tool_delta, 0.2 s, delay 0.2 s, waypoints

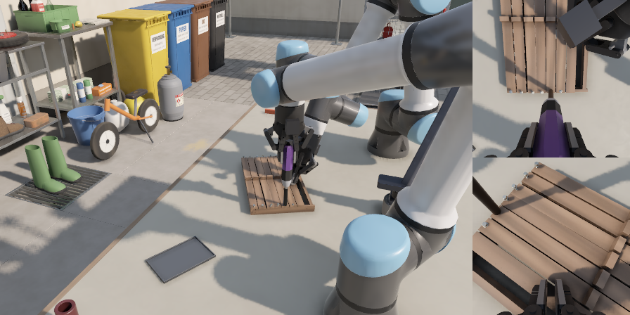R 169 641 1080, -35 90 -26, -61 0 79, 9. L 131 500 958, 1 100 0, 100 -1 7, 27. Camera 1454, -1 47 88, 100 2 0

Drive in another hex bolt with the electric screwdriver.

R497499507500499501501 L499500489500500500490
